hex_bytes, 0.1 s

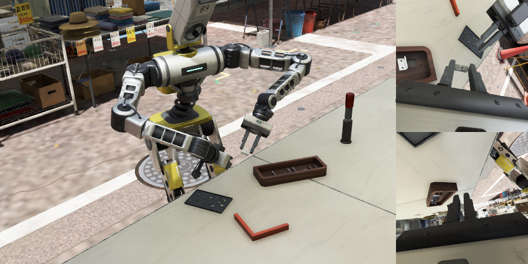R 54 820 1417, 44 66 60, -77 -5 63, 9. L 137 800 1491, -44 65 -62, -89 -40 22, 29. Base. Camera 930, -3 43 90, 100 6 0

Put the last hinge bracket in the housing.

8C77EB7D883497485FE9980F7A981089A764628C1B800800800
